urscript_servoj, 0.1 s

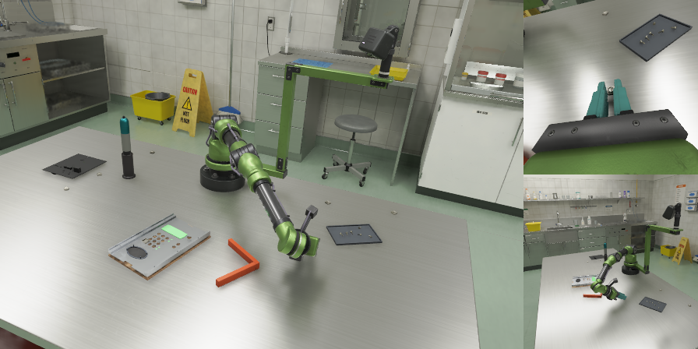R joints -37 82 23 30 -41 144 -10, 270 403 30, -83 -4 -55, -4 100 0, 15. Camera 1200 601 703, -84 -31 -44, -38 92 7
servoj([-0.6372, 1.4354, 0.4016, 0.5231, -0.7203, 2.5060, -0.1776])
rq_move(213)

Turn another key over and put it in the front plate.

servoj([-0.6356, 1.4222, 0.4017, 0.5310, -0.7232, 2.5153, -0.1798])
rq_move(219)
